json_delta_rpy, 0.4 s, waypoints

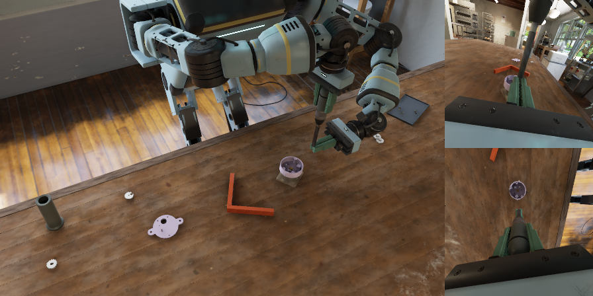R 495 84 1023, 0 1 -100, -98 -17 0, 31. L 496 94 856, 0 -100 -4, -100 0 0, 3. Base. Camera 1136 -537 1727, -62 31 -72, 44 90 1

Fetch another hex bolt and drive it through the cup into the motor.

{"right": {"position": {"x": -0.2, "y": -0.2, "z": -3.2}, "rotation": {"roll": -0.1, "pitch": 0.1, "yaw": -0.1}, "grip": 0.00}, "left": {"position": {"x": -0.1, "y": -0.1, "z": 1.9}, "rotation": {"roll": -0.4, "pitch": 0.0, "yaw": 0.1}, "grip": 0.04}}
